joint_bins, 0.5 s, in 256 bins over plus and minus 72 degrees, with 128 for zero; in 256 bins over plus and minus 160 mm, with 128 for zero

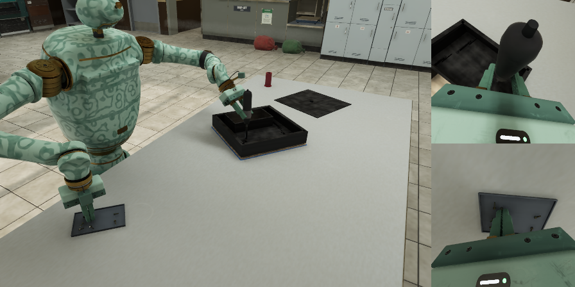R joints 77 79 -82 111 105 -90 85, 434 -417 775, 0 0 -100, 43 90 0, 2. L joints 82 52 -73 110 61 -73 73, 647 223 904, 74 -13 -66, -19 -98 -1, 35. Torso joints 219. Base. Camera 1088 -805 1407, -43 75 -50, 87 50 0

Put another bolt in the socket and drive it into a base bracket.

128 128 128 128 128 128 128 0 128 128 128 128 128 128 128 60 128 128 128 128
